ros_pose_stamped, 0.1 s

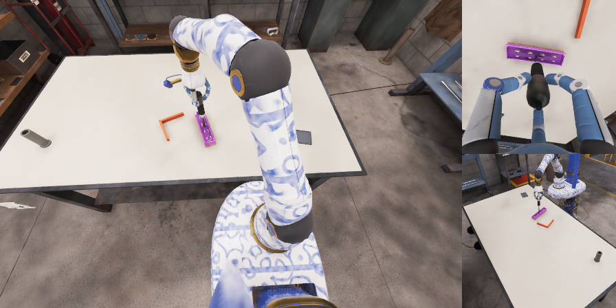R 536 257 205, 6 2 -100, 100 -6 6, 30, tips 0 -23 146, 17 11 146, -23 12 145. Base. Camera 5 148 701, 48 -2 -88, -5 -100 0
pose: {position: {x: 0.5363, y: 0.2571, z: 0.2048}, orientation: {x: 0.727, y: 0.686, z: 0.027, w: 0.012}}
gripper: {position: 0.0300}
thumb: {thumb_x: 0.0000, thumb_y: -0.0230, thumb_z: 0.1457}
index: {index_x: 0.0165, index_y: 0.0112, index_z: 0.1458}
middle: {middle_x: -0.0233, middle_y: 0.0117, middle_z: 0.1455}
base: {forward: 0.0000, left: 0.0000, turn_left: 0.000}

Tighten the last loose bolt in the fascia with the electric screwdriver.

pose: {position: {x: 0.5364, y: 0.2571, z: 0.2038}, orientation: {x: 0.727, y: 0.686, z: 0.027, w: 0.011}}
gripper: {position: 0.0146}
thumb: {thumb_x: -0.0010, thumb_y: -0.0117, thumb_z: 0.1407}
index: {index_x: 0.0098, index_y: 0.0094, index_z: 0.1435}
middle: {middle_x: -0.0033, middle_y: -0.0003, middle_z: 0.1365}
